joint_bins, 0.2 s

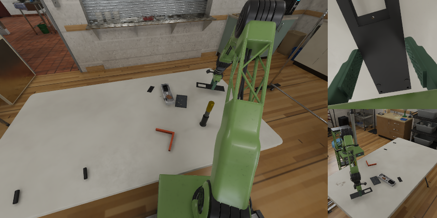R joints 14 49 90 5 40 -100, 924 -206 62, 3 6 -100, 99 -15 2, 70. Torso joints 587. Base. Head 2 48. Camera 19 197 747, 67 2 -74, 3 -100 0

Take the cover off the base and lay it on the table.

128 128 128 128 128 128 158 128 128 128 129 128 128
